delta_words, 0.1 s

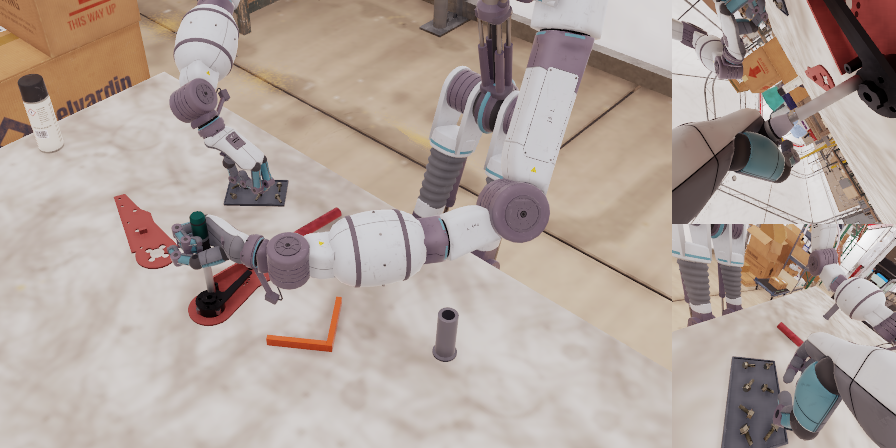R -235 1167 1449, 1 100 0, 83 -1 -56, 5, tips 24 40 133, 27 77 135, 9 54 93. L -361 1031 1099, -96 0 -29, 28 9 -95, 0, tips 47 -76 128, 30 -50 81, 8 -50 80. Base. Camera 1970, -2 66 75, 100 3 0

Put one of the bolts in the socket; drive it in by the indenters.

R right 0 tipaway 0 open 1t500500500i500500500m500500500 L down 4 tipleft 1t499497499i502492492m500496497 B500500500
